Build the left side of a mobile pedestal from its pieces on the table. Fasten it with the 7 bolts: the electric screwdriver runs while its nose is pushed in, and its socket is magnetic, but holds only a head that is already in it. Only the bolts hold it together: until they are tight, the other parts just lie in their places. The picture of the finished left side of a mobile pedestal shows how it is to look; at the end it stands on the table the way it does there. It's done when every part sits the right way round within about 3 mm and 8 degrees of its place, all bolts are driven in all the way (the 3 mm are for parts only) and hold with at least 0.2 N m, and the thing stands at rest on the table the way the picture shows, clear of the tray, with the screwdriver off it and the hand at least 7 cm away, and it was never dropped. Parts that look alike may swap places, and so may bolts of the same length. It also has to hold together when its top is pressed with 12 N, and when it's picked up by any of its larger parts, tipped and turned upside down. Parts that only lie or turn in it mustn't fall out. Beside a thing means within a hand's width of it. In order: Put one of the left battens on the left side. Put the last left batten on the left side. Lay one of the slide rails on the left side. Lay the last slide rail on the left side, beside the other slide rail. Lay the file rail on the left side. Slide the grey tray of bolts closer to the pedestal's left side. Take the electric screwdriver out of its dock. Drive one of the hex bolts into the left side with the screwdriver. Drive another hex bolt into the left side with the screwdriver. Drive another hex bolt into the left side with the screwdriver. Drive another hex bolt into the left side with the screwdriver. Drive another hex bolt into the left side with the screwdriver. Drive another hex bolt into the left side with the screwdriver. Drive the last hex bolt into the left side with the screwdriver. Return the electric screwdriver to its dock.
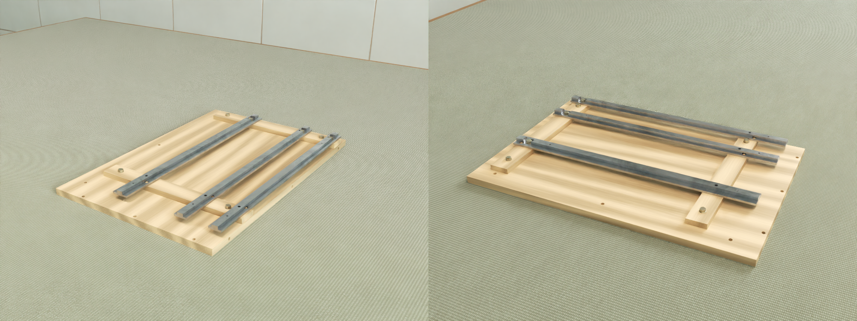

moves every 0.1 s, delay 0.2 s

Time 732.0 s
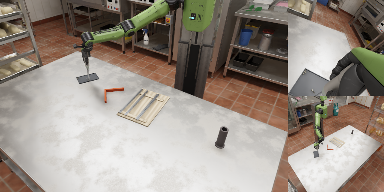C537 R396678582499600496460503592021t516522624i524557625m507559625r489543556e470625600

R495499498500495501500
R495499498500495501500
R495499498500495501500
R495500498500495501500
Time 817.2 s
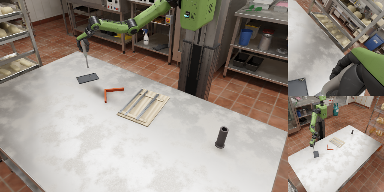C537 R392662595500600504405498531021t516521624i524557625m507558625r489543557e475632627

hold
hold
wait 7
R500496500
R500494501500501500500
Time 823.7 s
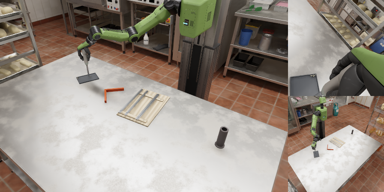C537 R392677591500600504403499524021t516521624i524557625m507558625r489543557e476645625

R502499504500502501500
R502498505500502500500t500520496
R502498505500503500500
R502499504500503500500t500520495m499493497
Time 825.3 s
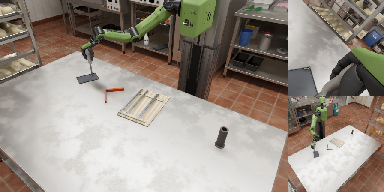C537 R397678597500600504407499537021t516521624i524557625m506558625r489543557e478648631

R508498500
R507498499
R506498498
R506499497i498491497
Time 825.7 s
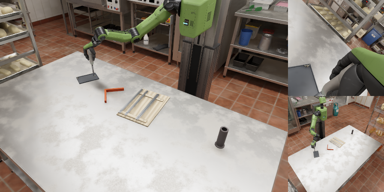C537 R400678597500600504407498538021t516521624i524557625m506558625r489543557e479650632

R505498497
R503496498
R501492500
R498488501500501500500
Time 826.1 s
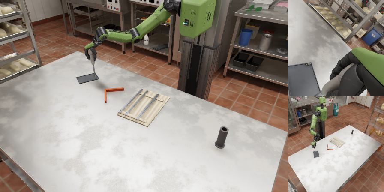C537 R402678596500600504407499538021t516521624i524557625m506558625r489543557e479650632

R495484501
R495486501500501500500
R497492501
hold
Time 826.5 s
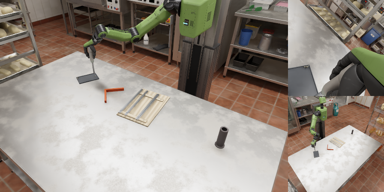C537 R401673596500600504408499539021t516521624i524557625m506558625r489543557e477648631

hold
hold
hold
hold
hold
hold
hold
hold
hold
hold
hold
hold
hold
Ri498491496
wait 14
R502501499
R506506496499500500500
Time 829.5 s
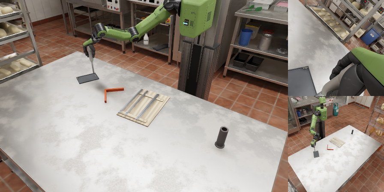C537 R400672596500600504408498539021t516521624i524557625m506558625r489543557e477648631

R509510494
R507510495499500500500
R503507498
R501504499
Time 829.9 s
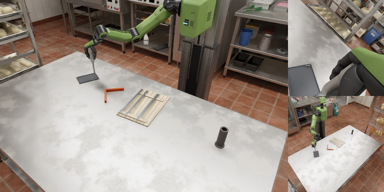C537 R403676595500600503408499539021t516521624i524557625m506558625r489543557e479650632

R499501498500499500500
R497500496500498500500
R495500494500497500500
R493500493500496500500
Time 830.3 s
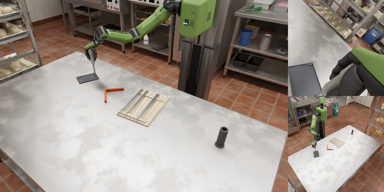C537 R402677594500600502407499537021t516521624i524557625m506558625r489543556e479650631

R492501492500495500500
R491501491499495500500
R491501491499495500500
R491501491500495500500
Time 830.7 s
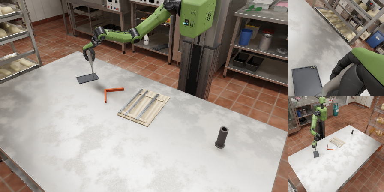C537 R399677591500600502405500531021t515521624i524557625m506558625r489543556e478649628

R491500491500494501500
R491500491500494501500
R491500491500495501500
R491500491500495501500
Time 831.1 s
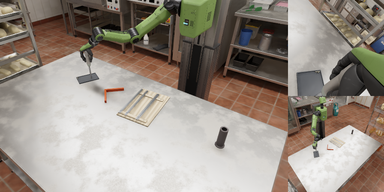C537 R395678587500600502403500523021t516521624i524557625m506558625r489543556e477647624

R491500491500495501500
R491500491500495500500
R491500491500495500500
R491500490500494501500
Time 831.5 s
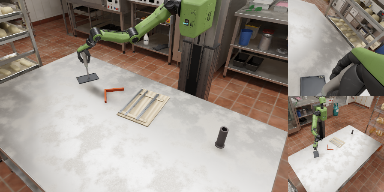C537 R391678583500600502401500516021t516521624i524557625m506558625r489543556e476645620

R491500490500494501500
R491499490500495501500
R491499491500495501500
R492499491500495501500
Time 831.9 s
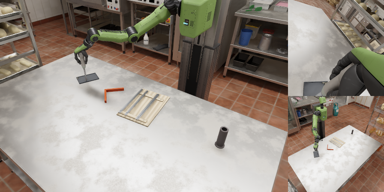C537 R388678579500600502400499508021t516521624i524557625m506558625r489543556e474642616

R493499491500495501500
R493499491500495501500
R493499492500496500500
R493499493500496500500
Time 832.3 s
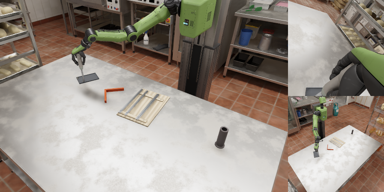C537 R384678576499600502400499501021t516521624i524557625m506558625r489543556e473638612

R494499494500497500500
R496499496500498501500
R497499497500498501500
R498499498
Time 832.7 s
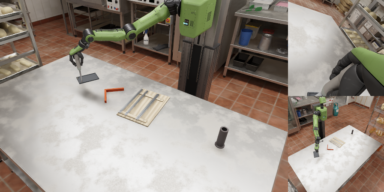C537 R382678573499600502400499496021t516521624i524557625m506558625r489543556e472635609

R499498498499500500500t501519496
R500496499
R500493500500500500500
R498491500501499500500
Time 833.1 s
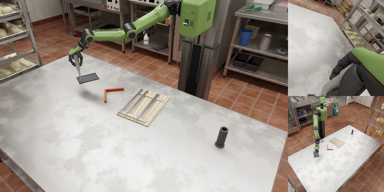C537 R381677572499600502400499495021t516521624i524557625m506558625r489543556e472634609

R496491499501497500500
R493492499502496500500
R492492499502495500500
R492492499501496500500
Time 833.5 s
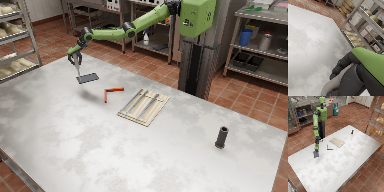C537 R379675572499600504400499492021t516521624i524557625m506558625r489543556e470630607

R495494500501497500500m500492496
R498496500
hold
hold
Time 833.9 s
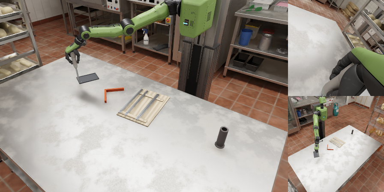C537 R377673572499600505401499487021t516521624i524557625m506558625r489543556e469625605

hold
hold
Rt502520495
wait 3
Ri498491497
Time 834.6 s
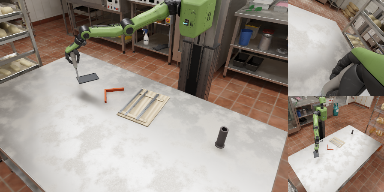C537 R377673572499600505401499487021t516521624i524557625m506558625r489543556e469625606

hold
hold
Rt501519495
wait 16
R500498500
R500498501499501501500
R500498501498503501500
R501499502498504501500
R501498502497504501500
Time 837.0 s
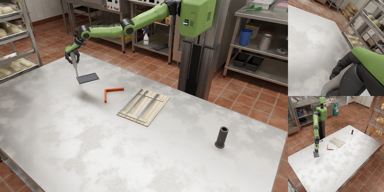C537 R377673572498600504401498489021t516521624i524557625m506558625r489543556e469626606

R501499503497505502500t500519496
R501498503496506502500
R502499504495507502500
R502499505494509503500
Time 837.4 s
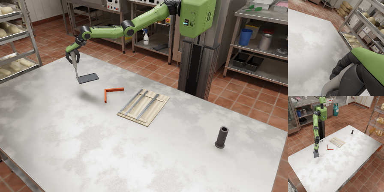C537 R377673573496600499400496496021t516521624i524557625m506558625r489543556e470630608

R503500507492511504500
R503500508490513504500
R505501509489514505500
R506502509489513505500
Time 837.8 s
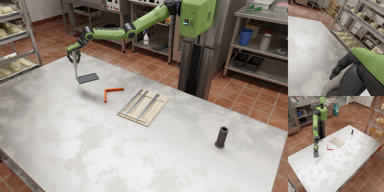C537 R377673576490599489401491513021t516521624i524557625m506558625r489543556e472637614

R508504509488513505500
R508505509487513505500
R509506510487512505500
R510506511487511505500t501520496
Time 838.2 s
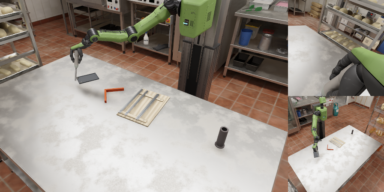C537 R380675579479595476407488534021t516521624i524557625m506558625r489543556e476645623

R512507512486511505500
R513508513485511505500
R515509514485510505500
R516509515485509505500
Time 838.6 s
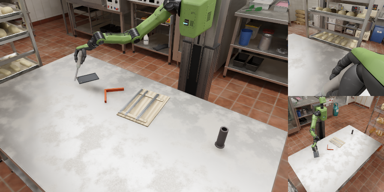C537 R384677584466586462415489551021t516521624i524557625m506558625r489543556e480652634

R518509517484509504500
R519508517483509503500
R521507517484509502500
R522505517484508501500t502520495
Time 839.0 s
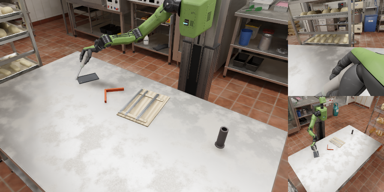C537 R390681590455573449423497564021t516521624i524557625m506558625r489543556e486655649

R523504517484508501500
R523503516485507500500
R522502514487506499500
R519501511489506499500
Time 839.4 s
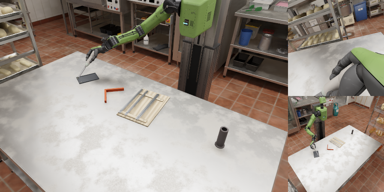C537 R399682598447560440431511571021t516521624i524557625m506558625r489543556e490652664

R515501508491505499500
R511501506494503499500
hold
hold
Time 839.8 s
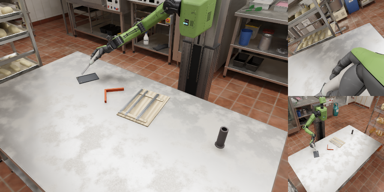C537 R405682602444552436436521574021t516521624i524557625m506558625r489543556e492648672

R501500499
hold
hold
hold
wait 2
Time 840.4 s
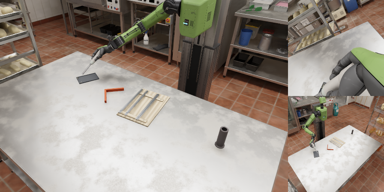C537 R406682602444552436436522574021t516521624i524557625m506558625r489543556e492648673

R501505500m500493497
R501514500e500515500
R501521500e499524501
R501524499e498528501
R501520499e498524501
R501513499
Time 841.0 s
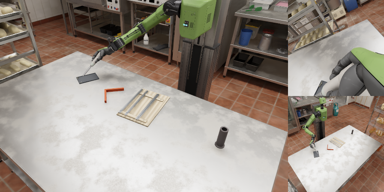C537 R406689602444552436436522574021t516521624i524557625m507558625r489543556e492655672

hold
hold
hold
hold
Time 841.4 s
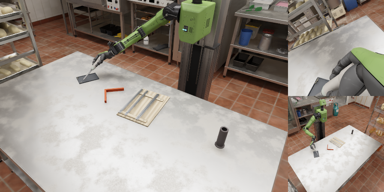C537 R406693602444552436436522573021t516521624i524557625m507558625r489543556e492658672

hold
R501500500
R501499500500500500500
hold
hold
hold
hold
hold
Rm499492496
hold
hold
hold
Rm500493497
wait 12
R501499501
R501495503500499501500
R500490505500497503500
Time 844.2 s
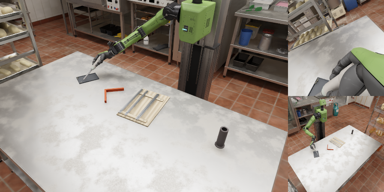C537 R406693602444552436436522573021t516521624i524557625m506558625r489543556e492658673

R499484505500495504500
R498480505500494505500
R498480505500493504500
R498483504501494503500
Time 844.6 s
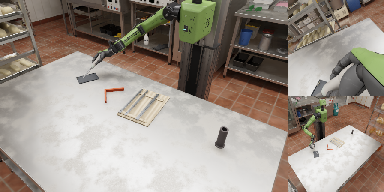C537 R405689604445550433431519570021t516521624i524557625m506558625r489543556e489649678

R499490502
R500496500500499500500
hold
R501499500500500500500
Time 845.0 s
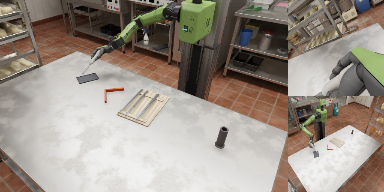C537 R404683605447548430426516566021t516521624i524557625m506558625r489543556e486640682

hold
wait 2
R501501500
R501506500
R501514500e500516500
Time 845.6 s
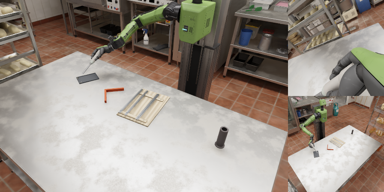C537 R404683605448548430426516566021t516521624i524557625m506558625r489543556e486640682

R501522500e498522501
R501524500e497523502
R500520500e497519502
R501512500
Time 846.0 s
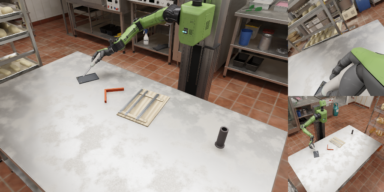C537 R404691605448548430426516566021t516521624i524557625m506558625r489543556e487649681

hold
hold
hold
hold
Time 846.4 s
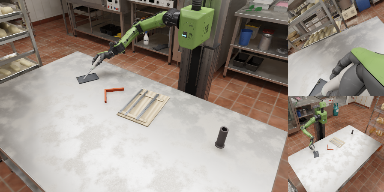C537 R404694605448548430426516566021t516521624i524557625m506558625r489543556e487652681

hold
hold
R500499500500500500500
hold
hold
hold
hold
hold
hold
hold
hold
hold
hold
hold
Rt502519495
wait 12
R499500498501499500500
R498501496502499501500
R497502495502498501500
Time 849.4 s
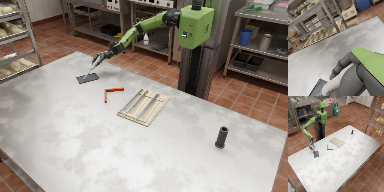C537 R404694605448548430426516566021t516521624i524557625m506558625r489543556e487653681

R496502495502498501500
R496502495502498501500
R496502494
R496502494
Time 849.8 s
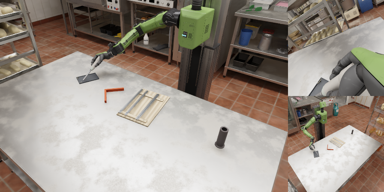C537 R402696603449550430424513564021t516521624i524557625m506558625r489543556e488658678

R496503495501500500500
hold
hold
hold
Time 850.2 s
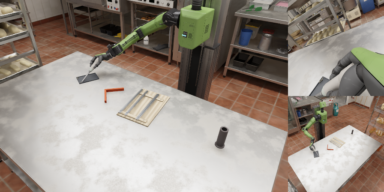C537 R401697600450550430424512564021t516521624i524557625m506558625r489543556e489662675

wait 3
Rt502519496
hold
hold
R501500499
R500500499
R500500498
R500500498501499500500
